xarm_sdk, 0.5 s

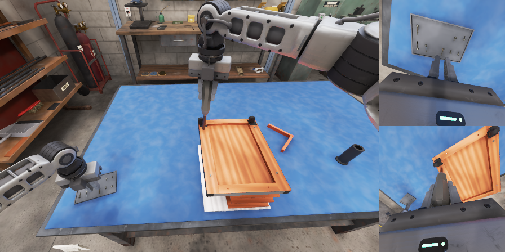R 535 -57 1090, 1 0 -100, -21 -98 0, 29. L 354 353 814, 0 0 -100, 28 -96 0, 12. Base. Head 0 45. Camera 120 0 1365, 71 0 -71, 0 -100 0
right.set_servo_cartesian([535.2, -57.0, 1090.4, -180.0, -0.4, -12.3])
right.set_gripper_position(223)
left.set_servo_cartesian([353.8, 353.1, 813.5, 179.9, 0.2, 16.5])
left.set_gripper_position(95)
base.move(0.0, 0.0, 0.0)
head.move(-0.1, 45.0)

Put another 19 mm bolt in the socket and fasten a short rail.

right.set_servo_cartesian([535.6, -57.1, 1083.4, -179.9, -0.2, -12.3])
right.set_gripper_position(0)
left.set_servo_cartesian([356.5, 353.4, 782.7, 179.9, 0.1, 15.8])
head.move(-0.2, 45.0)
